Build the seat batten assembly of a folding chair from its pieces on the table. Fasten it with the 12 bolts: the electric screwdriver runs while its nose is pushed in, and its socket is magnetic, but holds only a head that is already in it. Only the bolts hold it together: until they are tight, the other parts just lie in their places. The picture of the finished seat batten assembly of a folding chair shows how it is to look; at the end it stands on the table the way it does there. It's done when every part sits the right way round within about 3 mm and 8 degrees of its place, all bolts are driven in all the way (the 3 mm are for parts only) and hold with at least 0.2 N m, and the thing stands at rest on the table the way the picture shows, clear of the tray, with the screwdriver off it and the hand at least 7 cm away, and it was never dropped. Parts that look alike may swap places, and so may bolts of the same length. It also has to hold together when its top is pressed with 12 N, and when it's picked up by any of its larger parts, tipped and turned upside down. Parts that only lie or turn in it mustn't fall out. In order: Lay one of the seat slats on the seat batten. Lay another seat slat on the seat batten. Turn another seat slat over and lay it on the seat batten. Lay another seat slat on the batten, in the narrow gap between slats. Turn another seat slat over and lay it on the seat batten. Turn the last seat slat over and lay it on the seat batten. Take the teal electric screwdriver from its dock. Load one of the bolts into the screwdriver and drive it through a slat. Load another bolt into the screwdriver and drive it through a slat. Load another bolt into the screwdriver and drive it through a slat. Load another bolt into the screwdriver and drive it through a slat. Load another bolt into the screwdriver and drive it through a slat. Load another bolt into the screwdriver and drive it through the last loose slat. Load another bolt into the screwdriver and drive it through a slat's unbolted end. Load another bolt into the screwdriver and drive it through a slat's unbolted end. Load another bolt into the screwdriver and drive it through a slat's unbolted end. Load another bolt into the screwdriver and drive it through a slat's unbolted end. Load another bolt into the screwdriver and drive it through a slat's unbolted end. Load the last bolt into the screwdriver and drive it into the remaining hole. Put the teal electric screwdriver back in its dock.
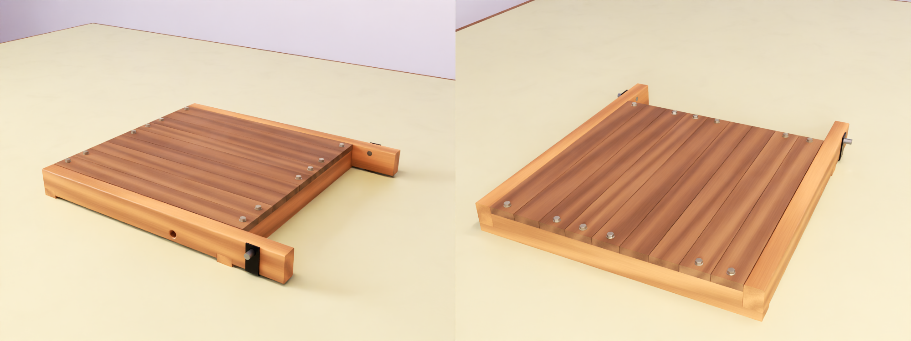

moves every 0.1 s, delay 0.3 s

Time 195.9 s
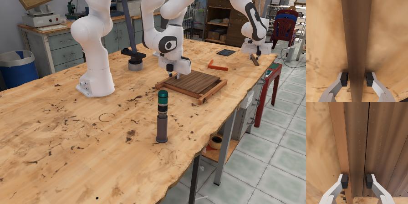C530 R526631548502600503578500437033e470487517 L681639652500600500402500518034e593513637

hold
L500500500500500500496
hold
hold
hold
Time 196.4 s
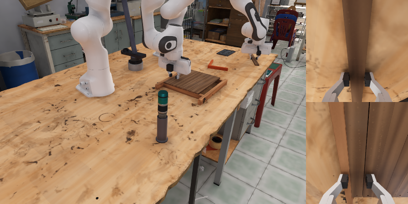C530 R526631548502600503578500437033e470487517 L681639652500600500402500518027e593513637

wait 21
R500497500 L500497500
R499490499 L500489500
R499478498 L500478499
R501464496501500501500 L498466497499501501500
R503454494501500502505 L493462491497501502500
R503452490502501504500 L484466480494502503500
R503452488503502506500 L475474470491502504500
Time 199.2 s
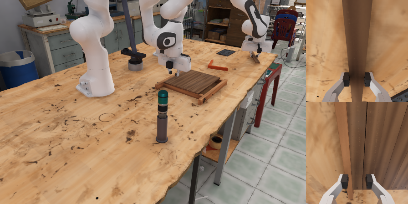C530 R525625548502600503578500437033e465485517 L680633651500600500402500518026e591510638

R503450487504502507500e453492538 L470480463488503505500
R504446488504501507500 L469484462487503506500
R504444487505501507500 L468485461487503507500
R505445485505502507500 L467484460486503507500
R506446481507502508500 L467482459486504507500
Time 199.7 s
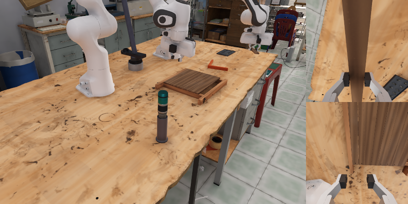C530 R527600542494599509576510436038e440476532 L670618638494599486402497522026e581497642

R507450478510502509500 L468482460486503506500
R510463473516503508500 L468481460486503506500
R513479471522504507500 L467481461486503507500
R516493469526504504500 L467481461486504507500
R517498473526504500500 L466481461486503506500
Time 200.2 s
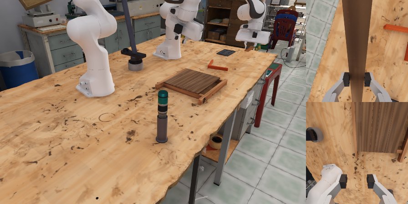C530 R530573533482596522572528437038e429475536 L653609617482591464404493528026e572488646

R517500477526504496500 L463481461486503506500
R517499482525505492500 L462481460486503506500
R516500484524506488500 L464481459486504507500
R516499485522507485500 L466481459486504507500
R516499486520508483500 L467481460486504506500
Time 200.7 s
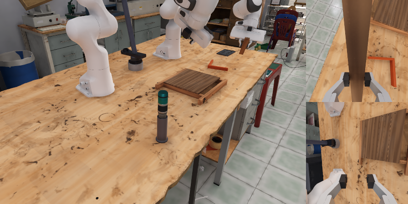C530 R538569520484577562569554451038e442476520 L635600597471578444407491536026e563483650

R517498488518508481500 L466481460486503506500
R518500489516509479500 L466481460486503506500
R518503490515510477500 L467481459486503506500
R518507491513511476500 L466482459486503507500
R517511491511512475500 L467482460486503507500
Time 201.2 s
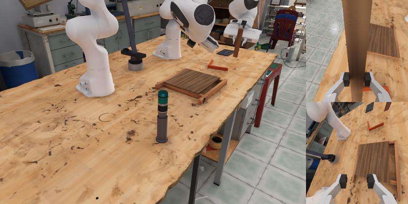C530 R547569513511550586579548462038e448478510 L617590576460559430410491544026e557481651

R518516492508513475500 L468481461486503506500
R519519492507514475500 L467480461486503506500
R521519496506514475500 L466481461487503506500
R521517502506512478500 L466483461487503506500
R521511513504507487500 L467484461486503506500
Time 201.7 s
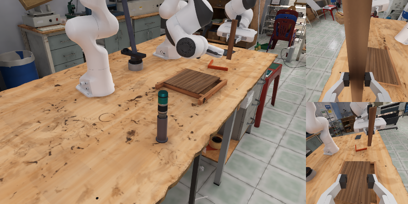C530 R556574508544520588586518453038e453482502 L600580555450536421414493551026e555480648

R518505521502503495500 L469483463486503506500
R513500521 L470483464487503506500
R508500513500501500500 L471485466488503506500
R504500506 L476490471492501504500
L483495477495500502500
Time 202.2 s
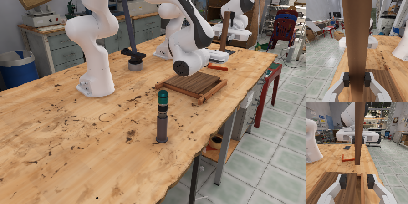C530 R566579513558500582582500442038e461488494 L583570535443511418418497557026e554482643

L488497483498500501500
L494500489
L497499495
hold
L500500500
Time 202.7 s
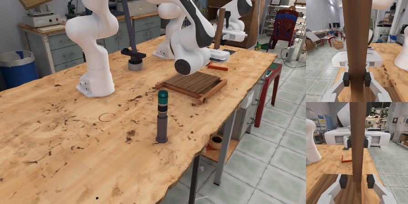C530 R568579515558500581581500442038e462488494 L573567523441500419419499559026e555484637

hold
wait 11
R501500500
R504499504
R507498509
R509498514
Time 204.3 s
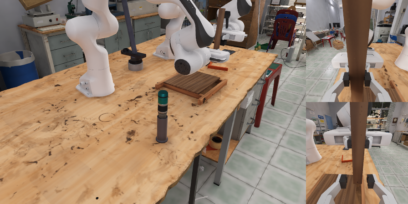C530 R568579515558500581581500442038e462488495 L573567522441500419419499559026e555485636

R510499515
R509499513
R507499509
R504500504
hold
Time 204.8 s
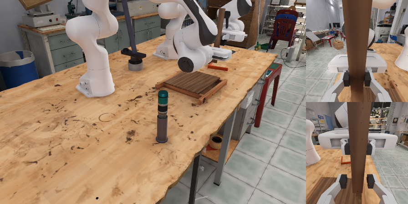C530 R572579521558500581581500442038e464489496 L573567522441500419419499559026e555485637

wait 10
R499499499
hold
hold
hold
hold
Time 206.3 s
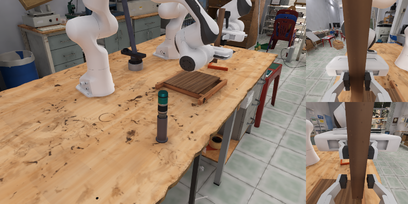C530 R573578523558500581581500442038e464489496 L573567522441500419419499559026e555485637

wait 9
R500500500500500500496
hold
hold
R500500500500500500496
hold
R500500500500500500496
hold
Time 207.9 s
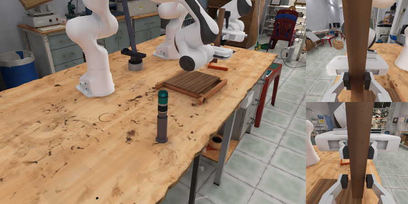C530 R573578523558500581581500442034e464489496 L573567522441500419419499559026e555485637

R500500500500500500496
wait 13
L500500500500500500514
L500500500500500500512
hold
hold
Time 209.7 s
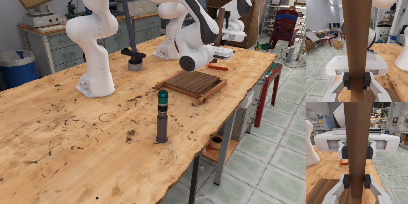C530 R573578522559500581581500441027e464489496 L573567522441500419419499559026e555485636

hold
hold
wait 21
R498500498 L502500503
R494499492 L507500508
R491502487498500502500 L514500517500500499500
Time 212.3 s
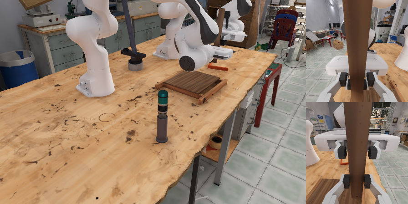C530 R573578522559500581581500441027e464489496 L573567522441500419419499559038e555485636

R490509486492500507500 L520500528500501498500
R492515490487500511500 L524503538500503496496
R496519494482500513500 L523509545501506492500
R499521497480500515500 L521513548502509488500
R500521499479500516500 L520515549502512486500
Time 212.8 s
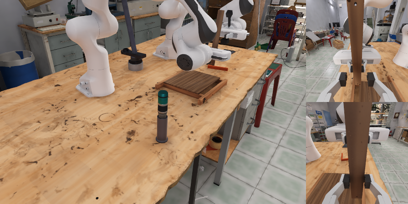C530 R570581517558509581581501441027e462488497 L579567531441501420420501559038e555483639

R500520498479501516500 L521515548502513485496
R500521498478501516500 L522516548502513484500
R500521498478501516500 L522515548502512484496
R500521499479501516500 L521514547502512484500
R501521499479501515500 L522514546502512484496
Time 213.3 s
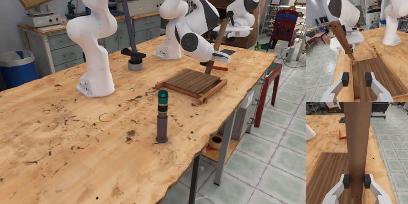C530 R569591515551550570580502441027e461485504 L590573555430518431433516572030e558482646

R501520500478500515500 L522516546503513484500
R501519500478500515500 L524517547503512484496
R502519499479501515500 L523516547503512484500
R501520499479501515500 L523515549503512484496
R500520500479500515500 L522515549502513484500
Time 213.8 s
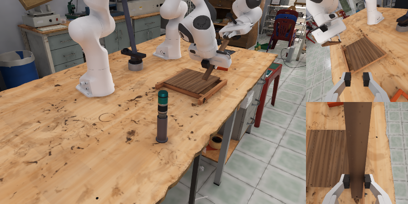C530 R569602514532584544580502440027e465486509 L601581580425541447456529585018e560482650

R499523500480500514500 L523515549502512484496
R497531499483500512500 L523516548503512484500
R496535499487500508500 L522515548503512483500
R497533500493500504500 L522516548503512483500
R499527501 L522515548503512484500
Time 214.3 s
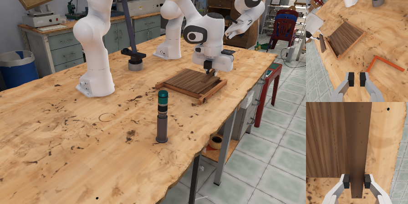C530 R569613514508599511579501438027e473489516 L612589605431563464484535592010e560481654

R500520500 L522516547503512484500
R500512500 L523516548502512483500
R500505500 L523515548502512483500
L524514550503512484500
L525514550503511484500
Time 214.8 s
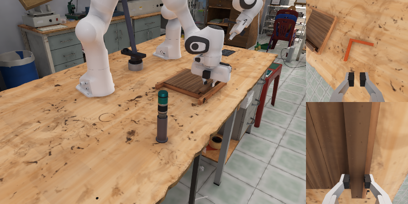C530 R568627514502600503579500438027e482497519 L623597630446582480514532594010e559480658

L524515550503511483500
L523516550502512483500
L522517549502512483500
L522517549503511483500e509503501
L522516546503511483500
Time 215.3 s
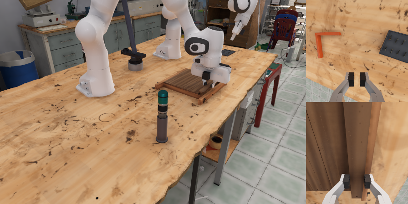C530 R568627514502600503579500438027e482497519 L636605656468594492541521589010e560480662

L521515543503511484500
L516517536502508487500
L511520523501505492500
L506522511501502496500
L504518503501501498500
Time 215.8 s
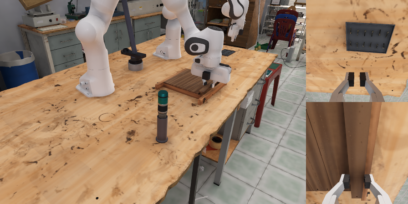C530 R568627514502600503579500438027e482497519 L646613679494600499562504579010e565482664

L502511501
L501505500
hold
hold
hold
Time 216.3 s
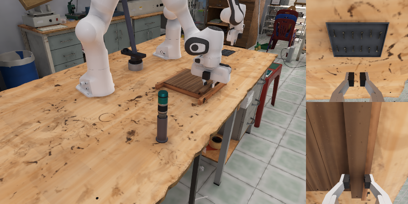C530 R568627514502600503579500438027e482497519 L649621683499600500564501576010e573486663

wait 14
R500501500498500497500
R501501500497500494500
R501500501496500492500
R501500500496500491500
R501501501496500492500
R500502499497501495500
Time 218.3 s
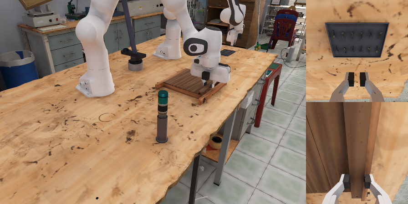C530 R568628514506600500578495438027e482497520 L649621684500600500564500576010e573486663

R500503500
R499504500500500500500
R499503501502499502500
R499501501503499503500
R500501500505500505500
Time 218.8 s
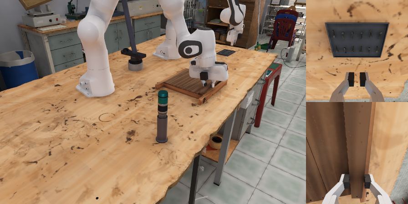C530 R568628514517598495577483438027e482497523 L649621684500600500564500577010e573486663

R500501500506500507500
R500501500506499508500
R500501501505499506500
R500501500502500504500
R501502500500500503500
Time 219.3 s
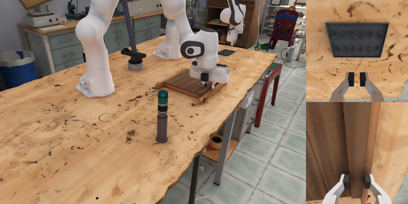C530 R568630514510599501578493438027e483498519 L649621684500600500564500577010e573486663

R501502500498500502500
R501502500
R501501501499500500500
hold
hold
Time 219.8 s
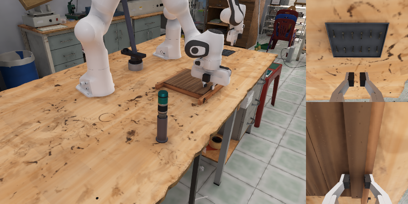C530 R568630514502600504579501438027e484499517 L649621684500600500564500576010e573486663

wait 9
R499500499
hold
hold
hold
hold
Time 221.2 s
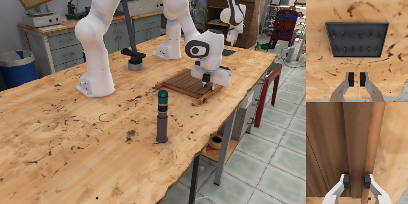C530 R568631514502600503579501438027e484499518 L649621684500600500564500577010e573486663

hold
hold
R500500499500500500514
R500500499500500500507
hold
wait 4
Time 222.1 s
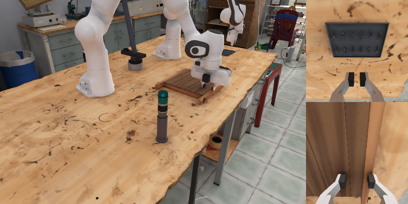C530 R568631514502600503579501438037e484499518 L649621684500600500564500577010e573486663

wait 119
R500499500
R500492500 L502501505500498500500
R500483499 L505502511500497499500
R498471495500499500500 L508506517500495499500
R493463489500497500525 L510510519500494499500
R485464476500493500500 L507516514500495500500
R477471464500489501500 L504519507
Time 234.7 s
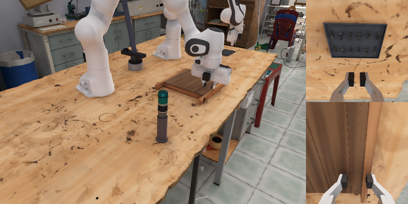C530 R568627514502600503579500438034e482498518 L650622686500600500563500578010e574487663

R471478457500487501500 L502517501500499500500
R470480458500485500500 L501512501
R470481457499485500500
R470480455499486501500
R470479455500487501500 L500500500
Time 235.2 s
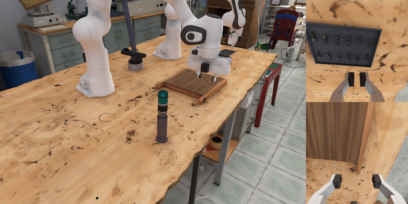C530 R560611500502600503587500451059e469487514 L653630692500600500557500582010e582493664

R470479456500486501500
R471479459499486500500
R471480461499486500500
R472481459500487501500
R472482458500487501500
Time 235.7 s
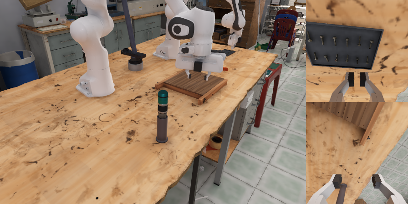C530 R544601477501600502597500476059e455481511 L653631692500600500557500582010e583493664

R472480457499486500500
R471477457499486500500
R470477457499486501500
R470479457499486501500
R468481457499487500500
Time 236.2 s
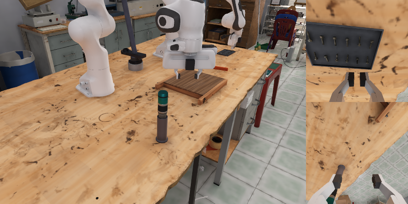C530 R529591456501600501600499502059e445477510 L653631692500600500557500582010e583493664

R467482457500487500500
R469481459500487500500
R473483462499488500500
R481497472499491501500
R489513483500495501500
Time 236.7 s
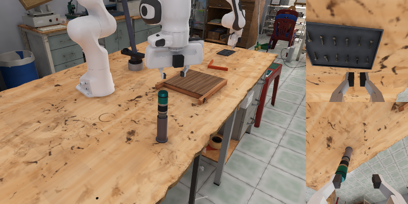C530 R513580433500600501596500528059e438476509 L653631692500600500557500582010e583493664

R496519492
R500515497
R502508500499500500500 L500500500
hold
hold
